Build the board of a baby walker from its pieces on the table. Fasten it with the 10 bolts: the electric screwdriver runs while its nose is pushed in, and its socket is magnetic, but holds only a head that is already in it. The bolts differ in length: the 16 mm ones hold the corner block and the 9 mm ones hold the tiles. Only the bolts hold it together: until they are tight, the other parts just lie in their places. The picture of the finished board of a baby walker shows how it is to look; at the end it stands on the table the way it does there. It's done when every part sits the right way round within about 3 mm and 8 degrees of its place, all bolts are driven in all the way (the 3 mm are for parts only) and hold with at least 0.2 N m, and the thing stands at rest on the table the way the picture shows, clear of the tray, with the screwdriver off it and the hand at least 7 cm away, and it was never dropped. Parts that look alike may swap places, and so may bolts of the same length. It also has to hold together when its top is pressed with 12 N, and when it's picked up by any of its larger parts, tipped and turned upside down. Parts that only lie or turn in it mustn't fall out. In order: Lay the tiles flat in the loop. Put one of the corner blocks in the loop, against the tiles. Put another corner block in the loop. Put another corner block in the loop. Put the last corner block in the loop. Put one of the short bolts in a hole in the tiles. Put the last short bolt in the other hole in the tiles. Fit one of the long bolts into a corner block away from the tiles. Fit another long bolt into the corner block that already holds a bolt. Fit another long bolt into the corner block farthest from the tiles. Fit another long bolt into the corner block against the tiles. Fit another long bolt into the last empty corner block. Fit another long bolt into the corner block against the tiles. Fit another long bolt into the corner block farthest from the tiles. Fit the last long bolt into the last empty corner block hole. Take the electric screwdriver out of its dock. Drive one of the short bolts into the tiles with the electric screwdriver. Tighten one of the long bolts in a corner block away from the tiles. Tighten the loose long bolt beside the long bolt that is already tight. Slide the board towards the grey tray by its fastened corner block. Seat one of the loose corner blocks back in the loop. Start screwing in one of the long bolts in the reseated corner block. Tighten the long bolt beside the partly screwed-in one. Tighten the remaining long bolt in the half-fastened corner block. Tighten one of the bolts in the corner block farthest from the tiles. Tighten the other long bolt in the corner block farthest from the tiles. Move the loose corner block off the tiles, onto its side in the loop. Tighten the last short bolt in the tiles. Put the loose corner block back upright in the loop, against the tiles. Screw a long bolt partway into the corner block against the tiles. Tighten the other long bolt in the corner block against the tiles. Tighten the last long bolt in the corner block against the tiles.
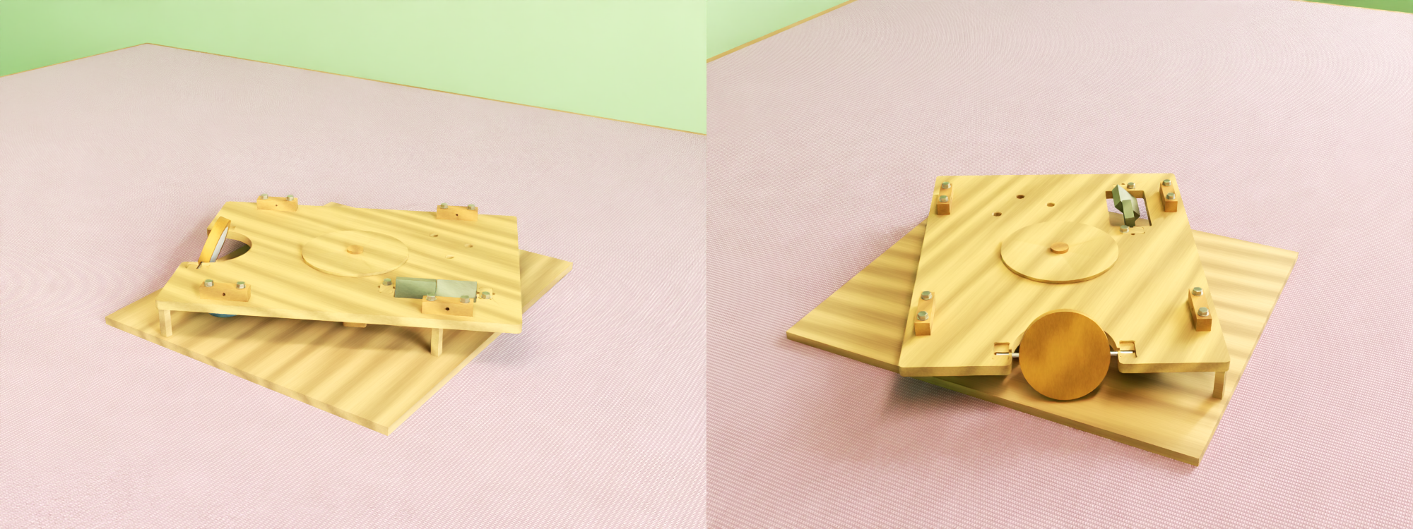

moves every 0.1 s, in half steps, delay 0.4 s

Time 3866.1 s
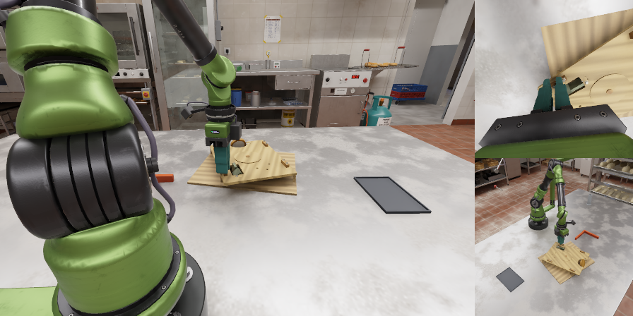C526 R485570370500600500519500598011e451460325

R500500494500434500500
R500500494500424500500
R500502497500422500500
R503502497500422500500
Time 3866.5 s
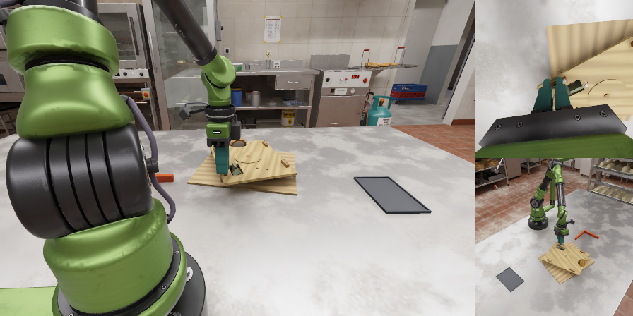C526 R485570370500600500506500600011e452459324

R503500497500422500500
R503498497500424500500
R503500497499424499500
R503500497500422500500
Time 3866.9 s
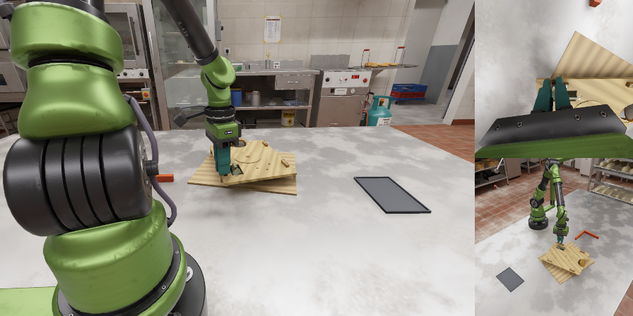C526 R485571369500600500452500588011e456458322

R503500497500422500500
R504500498500422500500
R503500500500422500500
R503500503500424500500
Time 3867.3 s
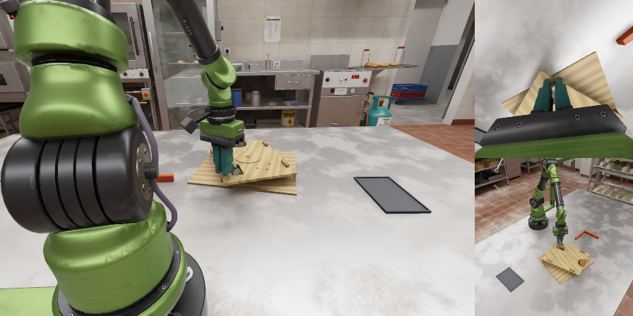C526 R486571368501600500412501548011e460457321

R503500503500424500500
R504500501500422500500
R504498501500422500500
R504498504500422500500
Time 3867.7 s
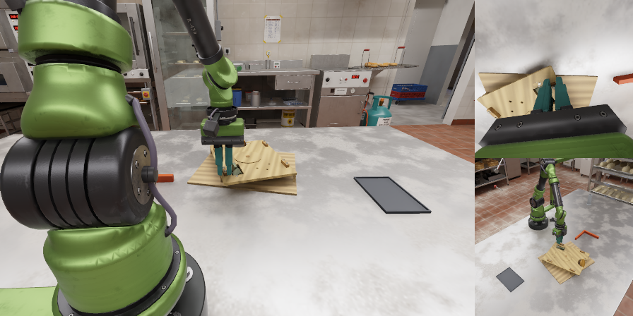C526 R486571368500600500400500493011e464456320

R504500504500422500500
R504500504499422499500
R502498504500424500500
R502498504500424500500e504500501
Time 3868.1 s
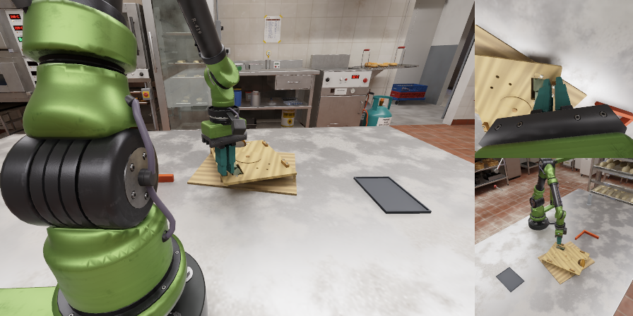C526 R487570368500600500420500440011e466456319

R502500504500422500500
R500502503500422500500
R500502503500422500500
R499500504500422500500
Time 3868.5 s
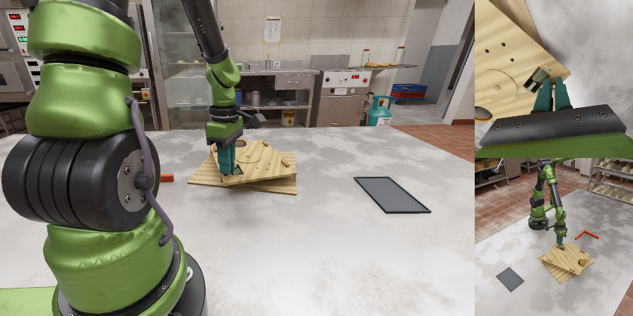C526 R488570369500600500465500406011e469456319

R499500504500424500500
R499500501500434500500
R499500501500450500500
R499498501500470500500
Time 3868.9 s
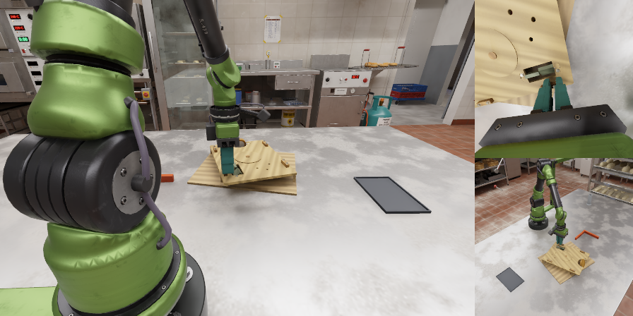C526 R488571370500600500522500402011e471457319

hold
R500500500500498500500
hold
hold
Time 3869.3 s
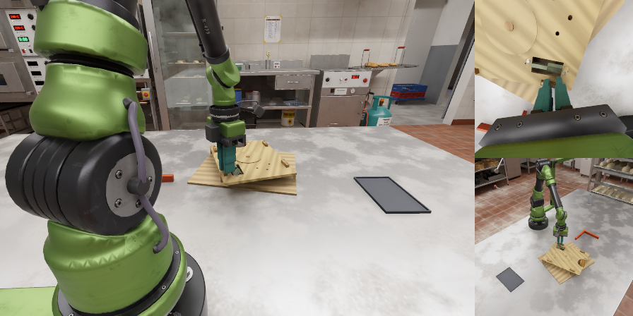C526 R488570371500600500561500421011e473457319

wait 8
R500500500500500500497
hold
hold
hold
R500500500500500500497
hold
hold
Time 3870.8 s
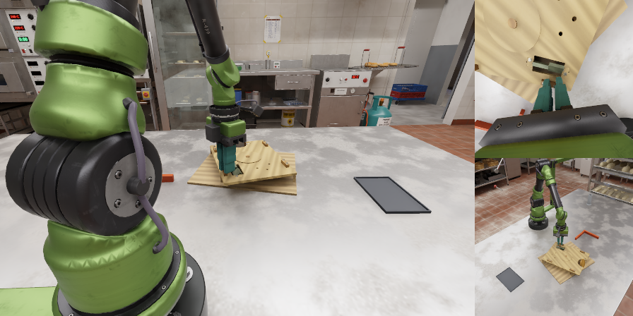C526 R487570371500600500563500422011e473457319

hold
R500500500500506500500
R500500500500520500508
R500500497500540500500
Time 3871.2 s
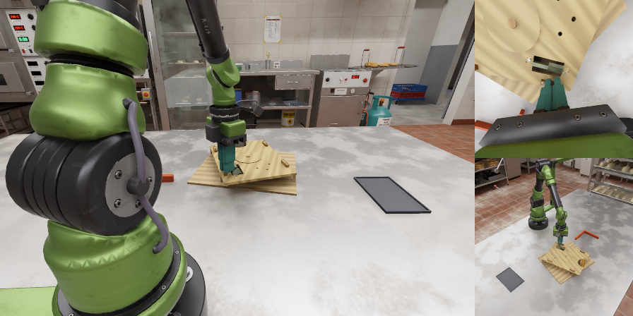C526 R488570371500600500563500422005e473457319

R501500496500560500500
R501500496500572500500
R501500496500576500500
R501502496500578500500
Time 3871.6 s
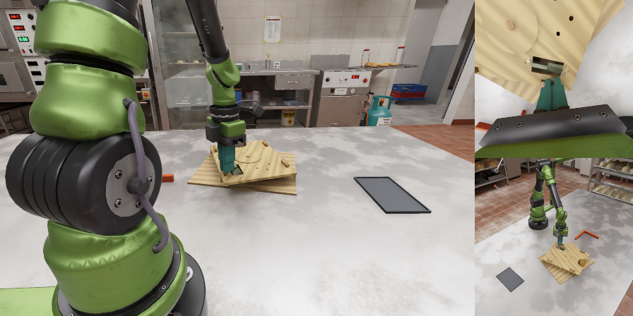C526 R488570370500600500558500419005e473457319

R498502496500578500500
R498502496500578500500
R498500496500576500500
R497500497500576500500
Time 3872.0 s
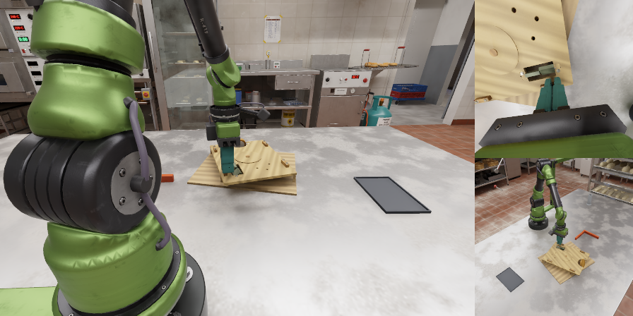C526 R488570370500600500513500401006e471457319

R497500497500578500500
R497500497500578500500
R497500497500578500500
R497500497500578500500
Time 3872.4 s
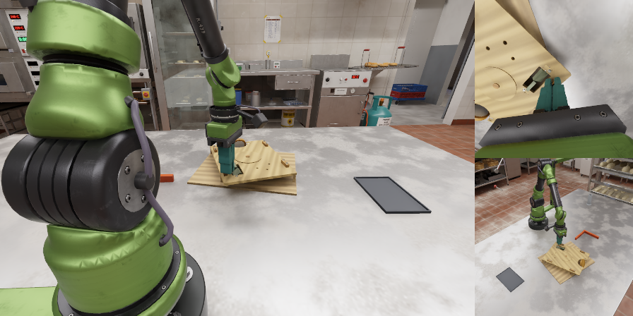C526 R488570369500600500457500410006e469456319

R496500499501578501500e482502505
R496500499501578501500
R496500499500576500500
R496500499500576500500
